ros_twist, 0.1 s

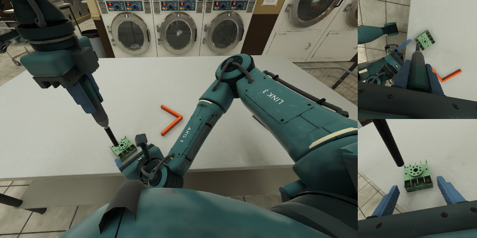R 378 61 46, 77 44 -47, 49 -87 0, 78. L 396 90 258, -1 -2 -100, 95 -32 0, 28. Base. Head -17 46. Camera 106 -24 454, 66 -21 -72, -30 -95 0

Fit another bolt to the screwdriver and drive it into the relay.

right_twist: {linear: {x: -0.002, y: -0.050, z: 0.092}, angular: {x: 0.20, y: 0.13, z: -0.30}}
right_gripper: {position: 0.078}
left_twist: {linear: {x: 0.049, y: -0.033, z: 0.112}, angular: {x: 0.00, y: 0.00, z: 0.00}}
left_gripper: {position: 0.000}
cmd_vel: {linear: {x: 0.000, y: 0.000}, angular: {z: 0.00}}
head: {pan: 0.00, tilt: 0.00}
